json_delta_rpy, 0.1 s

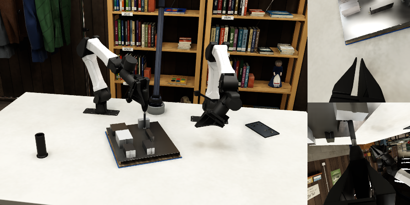R 266 -16 162, 54 73 -42, -80 59 -1, 33. L 358 232 117, 30 -54 -79, -94 -5 -32, 10. Camera 1689 208 791, -91 -12 -40, -14 99 2

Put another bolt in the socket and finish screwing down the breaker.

{"right": {"position": {"x": 0.0, "y": -0.1, "z": -0.6}, "grip": 0.30}, "left": {"position": {"x": 1.1, "y": 21.1, "z": -4.2}, "rotation": {"roll": 1.8, "pitch": 0.1, "yaw": 2.0}}}
